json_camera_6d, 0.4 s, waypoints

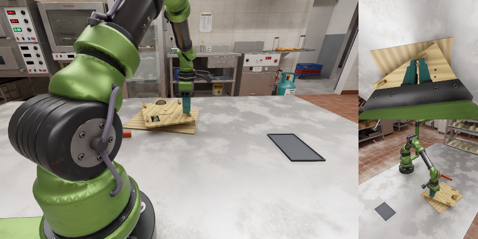R 31 -42 690, 2 90 43, -17 43 -89, 11. Camera 314, -1 -90 -43
{"arm": {"position": [0.031, -0.042, 0.690], "rotation": [0.986, 0.056, -0.159, -0.168, 0.425, -0.889], "gripper": 0.011}}

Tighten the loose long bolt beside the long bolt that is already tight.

{"arm": {"position": [0.031, -0.041, 0.687], "rotation": [0.900, -0.200, 0.388, 0.436, 0.381, -0.815], "gripper": 0.011}}
